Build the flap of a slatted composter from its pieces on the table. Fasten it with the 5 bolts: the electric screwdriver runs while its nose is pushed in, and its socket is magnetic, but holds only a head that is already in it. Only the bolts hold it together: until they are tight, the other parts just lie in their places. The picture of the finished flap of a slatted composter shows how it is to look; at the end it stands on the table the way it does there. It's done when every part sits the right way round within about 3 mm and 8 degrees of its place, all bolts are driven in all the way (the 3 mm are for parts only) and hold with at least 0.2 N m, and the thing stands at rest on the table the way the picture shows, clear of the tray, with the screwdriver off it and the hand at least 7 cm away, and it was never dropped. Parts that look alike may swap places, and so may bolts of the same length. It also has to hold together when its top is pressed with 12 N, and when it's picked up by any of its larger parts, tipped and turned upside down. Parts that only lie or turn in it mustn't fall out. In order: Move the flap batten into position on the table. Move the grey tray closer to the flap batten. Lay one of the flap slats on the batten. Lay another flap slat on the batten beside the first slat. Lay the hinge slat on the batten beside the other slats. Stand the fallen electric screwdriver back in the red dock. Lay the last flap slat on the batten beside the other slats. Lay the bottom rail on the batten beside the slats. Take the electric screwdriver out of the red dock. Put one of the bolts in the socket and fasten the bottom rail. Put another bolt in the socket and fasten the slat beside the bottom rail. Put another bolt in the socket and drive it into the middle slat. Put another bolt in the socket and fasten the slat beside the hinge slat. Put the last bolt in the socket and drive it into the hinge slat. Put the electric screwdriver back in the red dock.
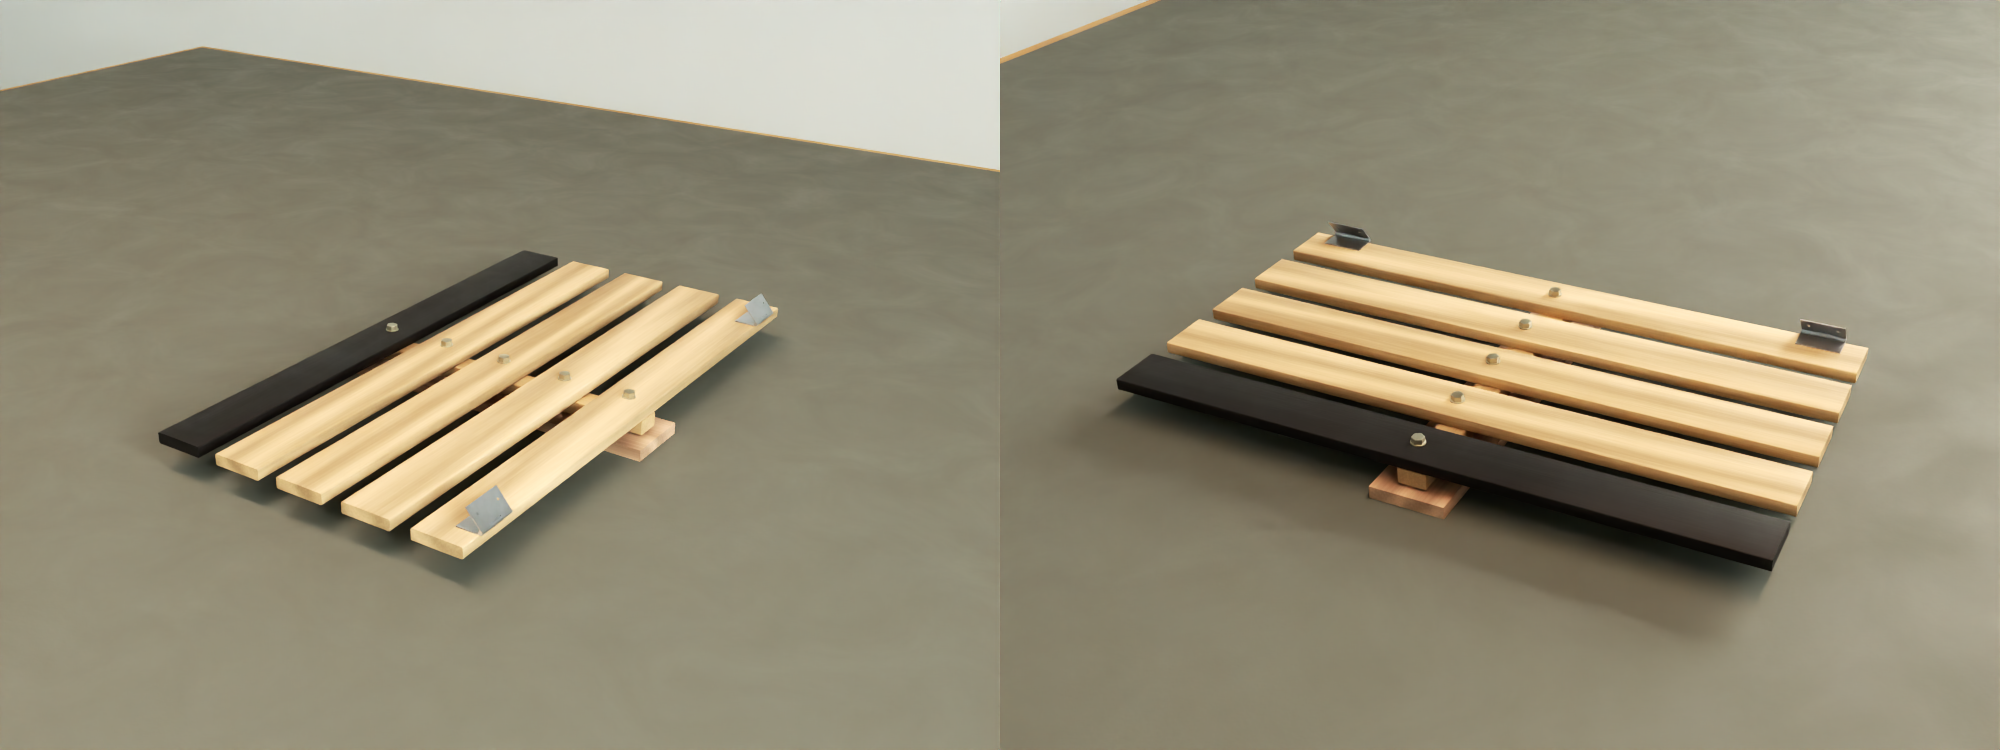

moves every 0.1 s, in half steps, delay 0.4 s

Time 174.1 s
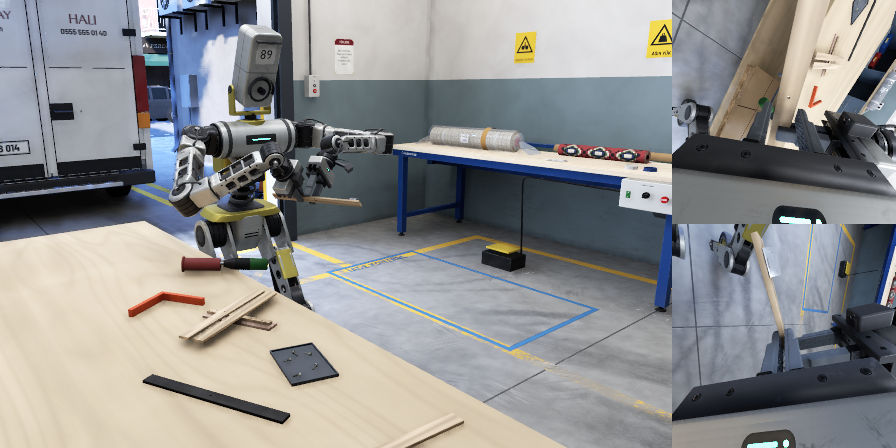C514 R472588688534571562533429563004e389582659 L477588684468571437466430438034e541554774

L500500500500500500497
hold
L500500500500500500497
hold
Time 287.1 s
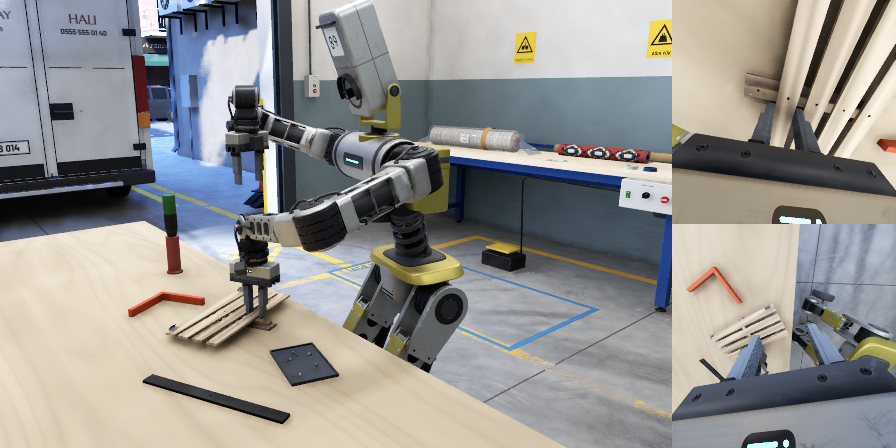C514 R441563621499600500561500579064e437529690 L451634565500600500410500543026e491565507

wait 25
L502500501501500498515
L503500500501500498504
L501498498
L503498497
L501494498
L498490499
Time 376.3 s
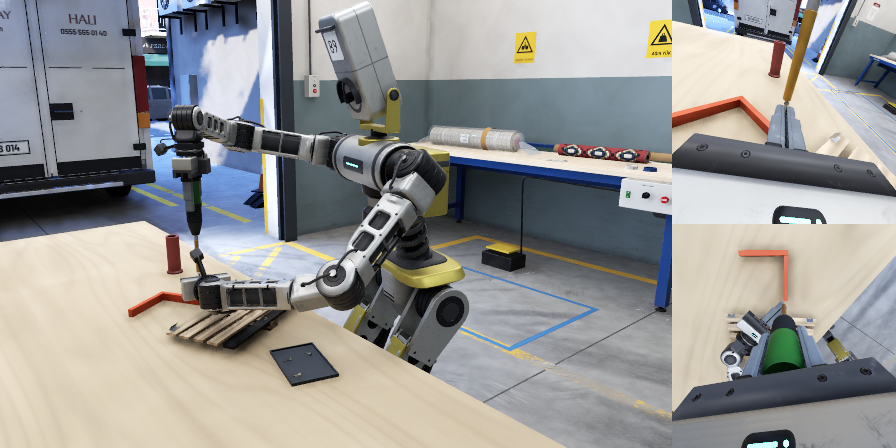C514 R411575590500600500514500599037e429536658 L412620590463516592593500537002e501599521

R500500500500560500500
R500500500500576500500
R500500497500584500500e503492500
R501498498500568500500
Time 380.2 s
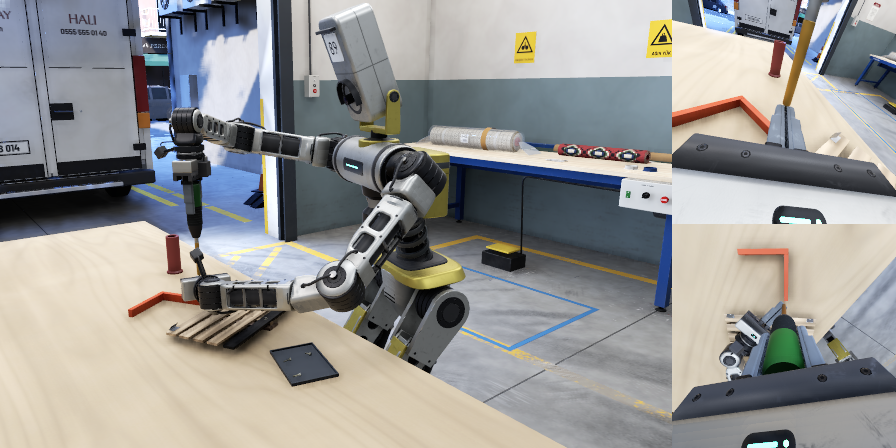C514 R412576589501600500514500599037e429538658 L412620590463516592593500537013e501600520

hold
R500494500 L501500498
R501490498 L502500494
R501486498 L506500489
R502486501 L507500485
L506500489
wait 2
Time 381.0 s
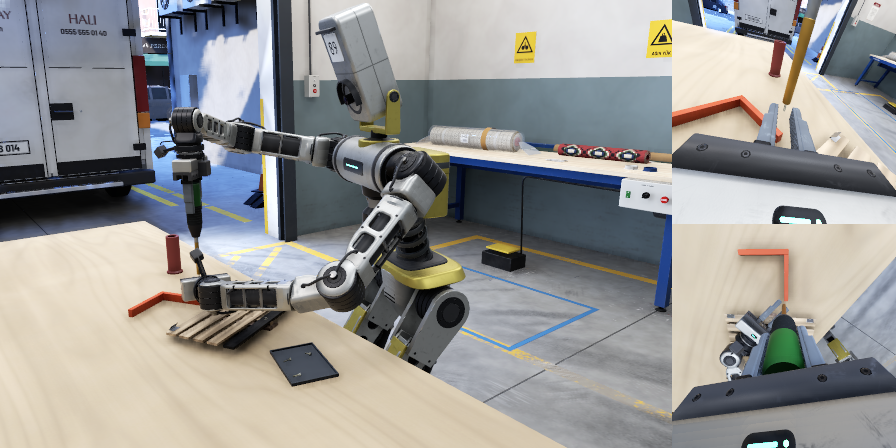C514 R412576589501600500514500599037e429537658 L412620589463516592593500537018e501600520

hold
R500496500
hold
hold
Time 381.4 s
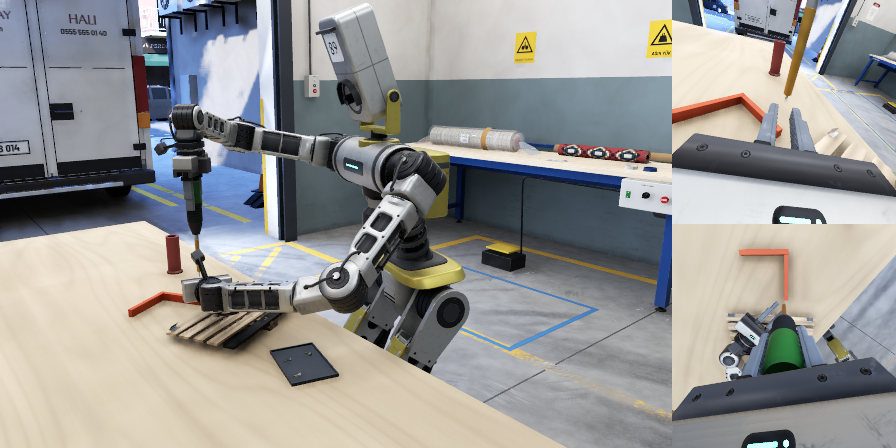C514 R412574590501600500514500599037e429537658 L413620587463516592593500537018e502600519

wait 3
R508500494 L508500494498500499500
R521502484 L518502484494500498500
R540504470 L534506471490500497500
R556506460 L550506461488500496500
R564508454e504496467 L558506454487500494500
R566510451 L560506451485500493500
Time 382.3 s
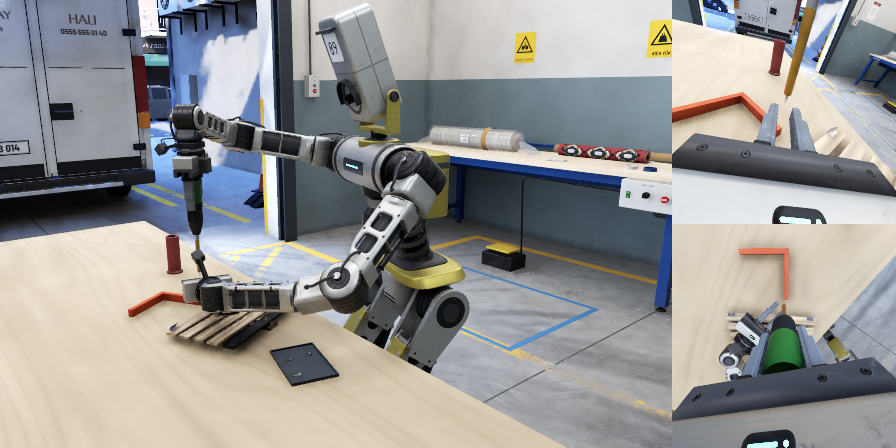C514 R413574589501600500514500599037e429537657 L414620586463517591593500537018e503600518

R566510451 L560506451485500493500
R567510449 L560506451485500493500e549466450
R563510451 L561508454484502495500
R559516453 L561510457482502493500
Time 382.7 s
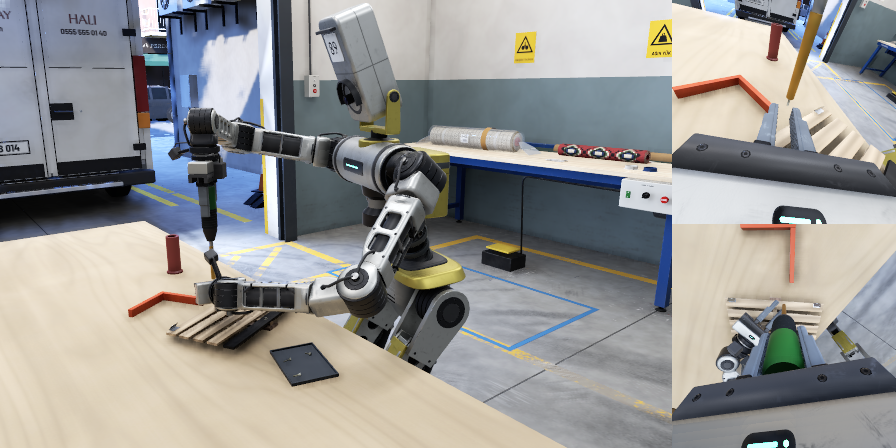C514 R424576580500600500514500599037e430537652 L424622578464527589593500538018e511597508

R554522459 L557518464479502491500
R549524462500502500500 L550524471479500491500
R540522470 L539524480481500492500
R529518477 L527520489485500493500
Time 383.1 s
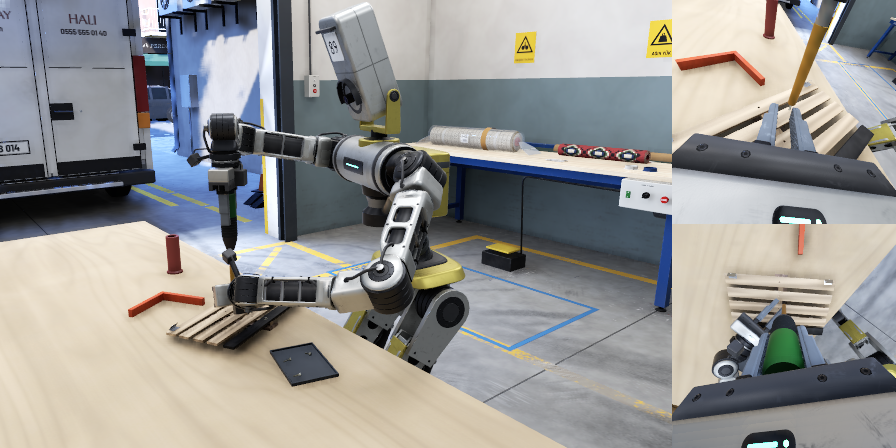C514 R438579569500600500514500599037e431537642 L437623568465539585593500538018e522591497

R517510488 L515512494490500497500
hold
hold
R500498500 L500500500
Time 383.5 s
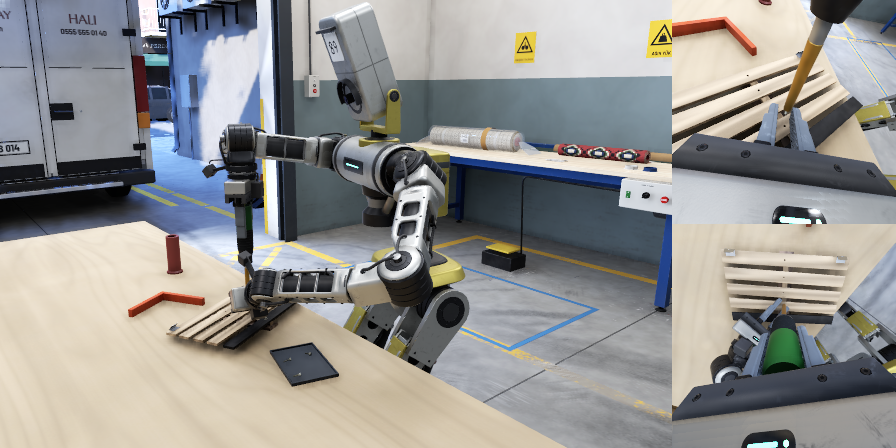C514 R447584562500600500514500599037e434539633 L447628562468553578593500538018e529585491

hold
hold
hold
hold
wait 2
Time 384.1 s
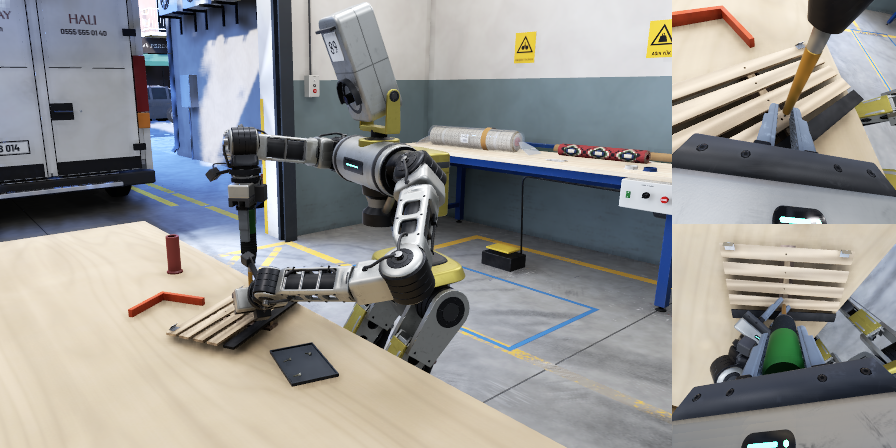C514 R449586561500600500514500599037e434540631 L448629561468556577593501538018e530583490

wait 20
R500500500 L500502500
R497504500 L500506500
R497508500 L499510502
R497508500 L499510502
R500506500 L502508501
R500504500 L502506501
R500504500 L502506501
R500504500 L500506500500502497500
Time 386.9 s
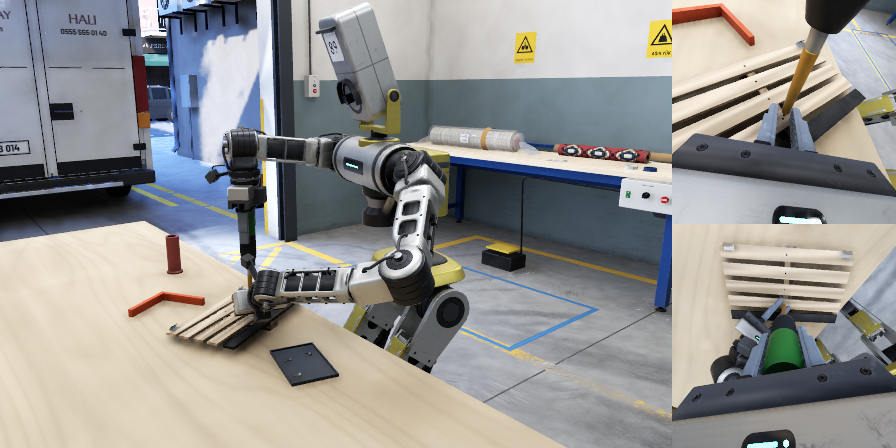C514 R448587561501600500514500599037e434540631 L448630562468556577593501538018e530584491

R500504500
R500504500e500496500 L502506501498500499500
R500506500
R500504500
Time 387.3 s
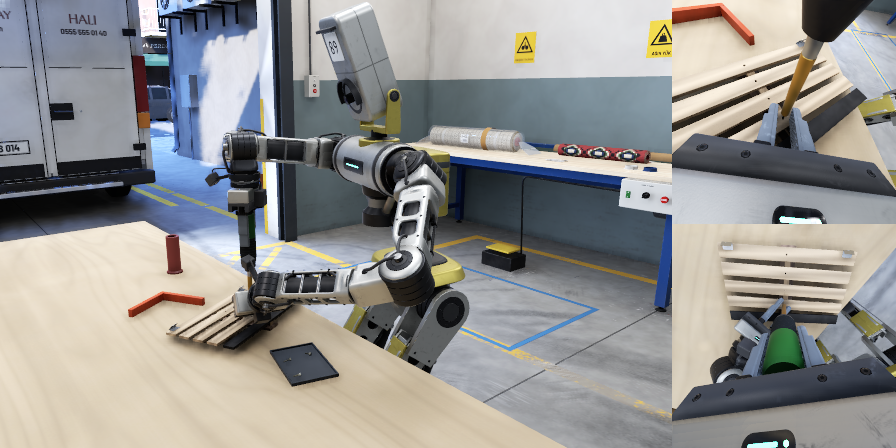C514 R448589561500600500514500599037e434541631 L448631562468555577593501538018e530584491

R500504500
R498502499
hold
R500498500
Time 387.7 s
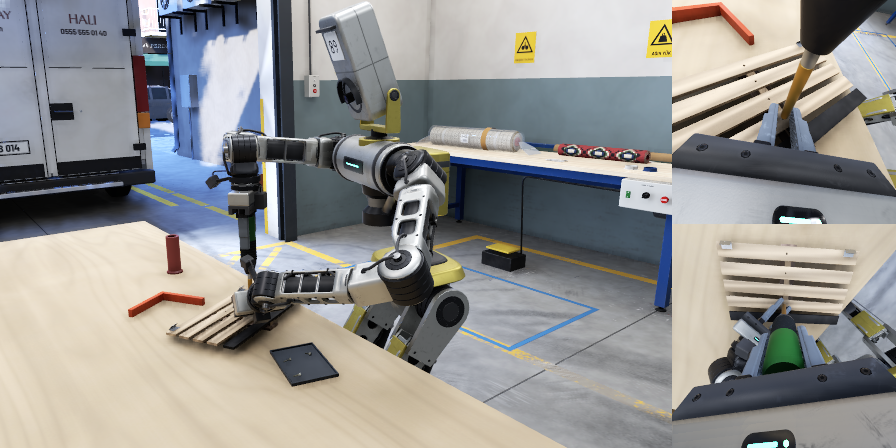C514 R449590561500600499514500599037e434541632 L448631562469556577593500537018e530584491

hold
hold
hold
hold
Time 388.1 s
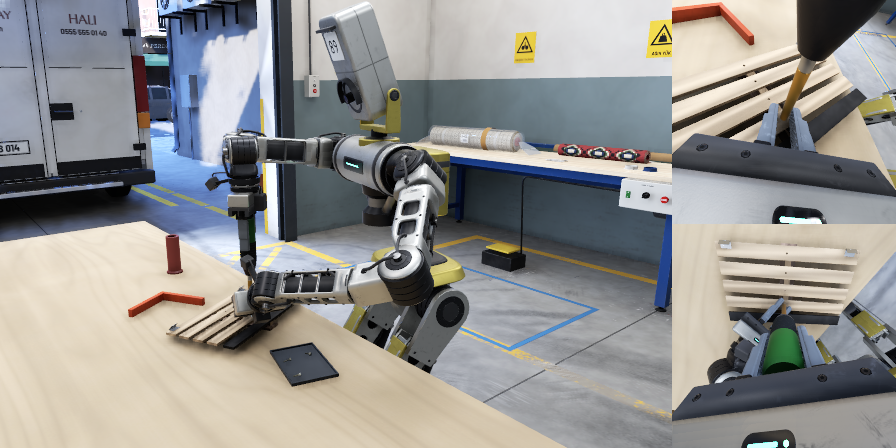C514 R448591560501600500514500599037e434542631 L448631562469556577593500537018e530584491

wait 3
R500504500
R500508500
R500512500
R500512500
R500510500
R500510500
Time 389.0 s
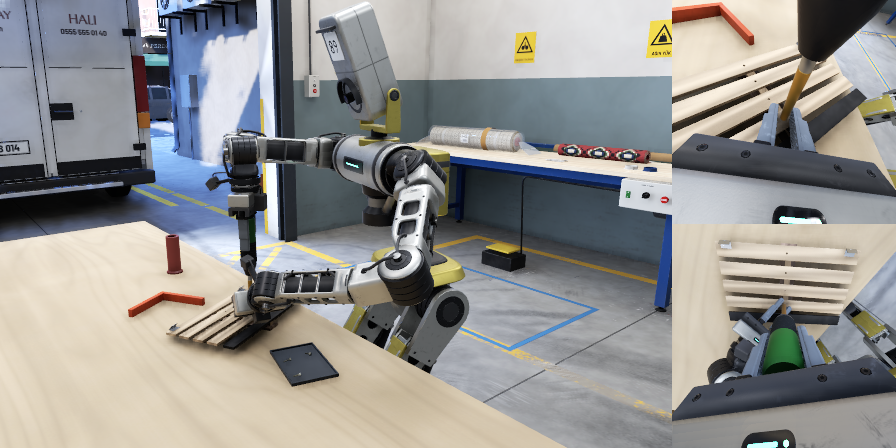C514 R449591560501600499514500599037e434542631 L448631562469556577593500537018e530584491

R498512499
R500512500
R500512500
R499514502
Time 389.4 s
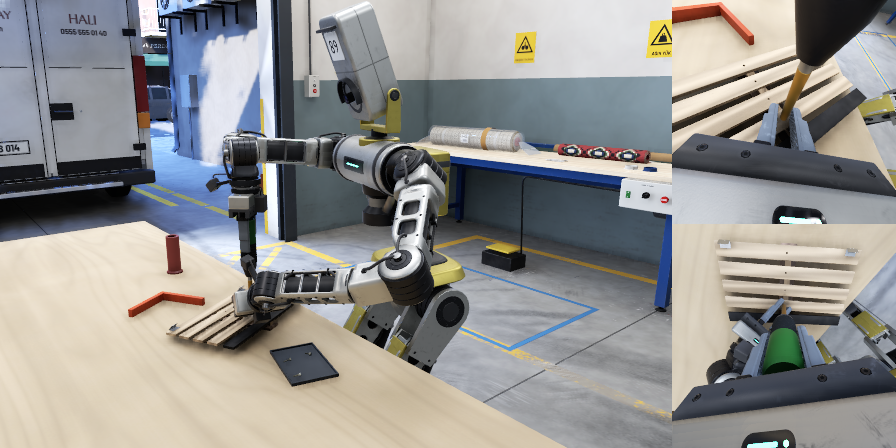C514 R449592560500600499514500599037e434542631 L448631562469556577593500537018e530584491

hold
hold
hold
hold
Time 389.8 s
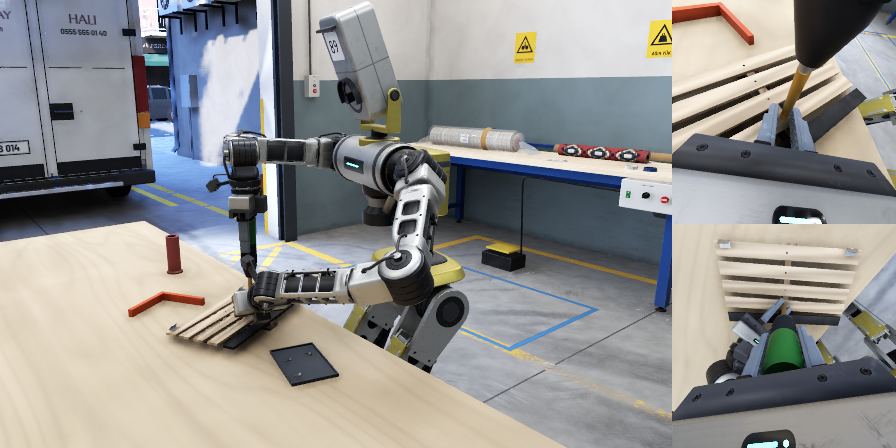C514 R449592560500600499514500599037e434543631 L448631562469556577593500537018e530584491

hold
hold
hold
R500514500
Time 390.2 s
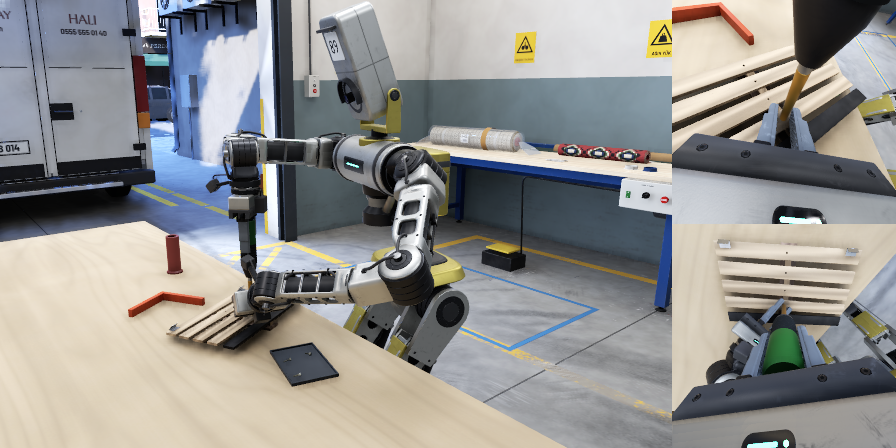C514 R449592561501600499514501599037e434543631 L448631562469556577593500537018e530584491

hold
hold
hold
R498514499
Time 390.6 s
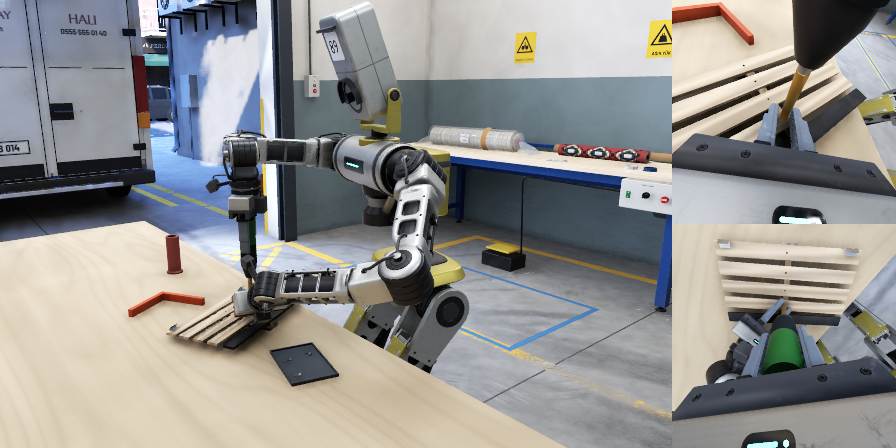C514 R449592561501600499514501599037e434543631 L448631562469556577593500537018e530584491

hold
hold
R499514502
hold
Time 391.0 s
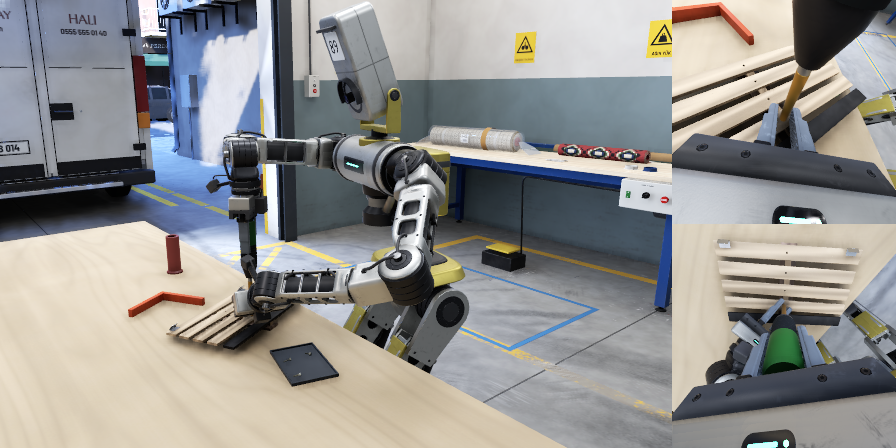C514 R449592560500600499514501599037e434543631 L448631562469556577593500537018e530584491

hold
hold
R500514500
hold
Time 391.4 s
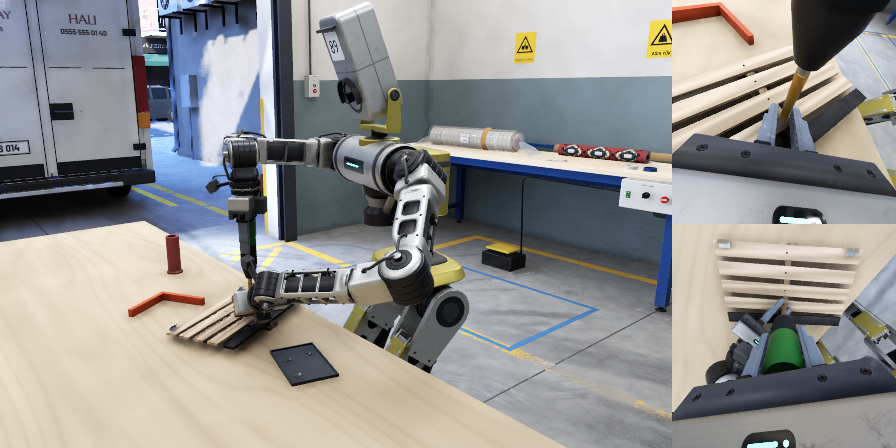C514 R449593560501600500514500599037e434543631 L448631562469556577593500537018e530584491

hold
hold
hold
hold
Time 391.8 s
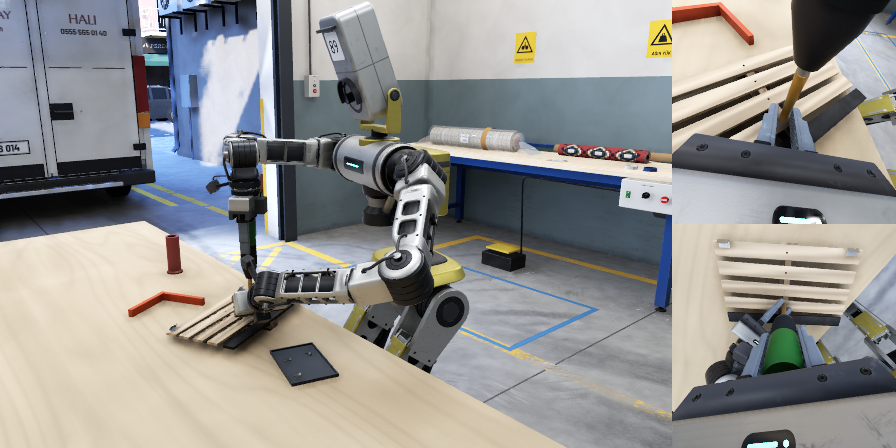C514 R449593560501600499514501599037e434543631 L448631562469556577593500537018e530584491

hold
hold
hold
hold
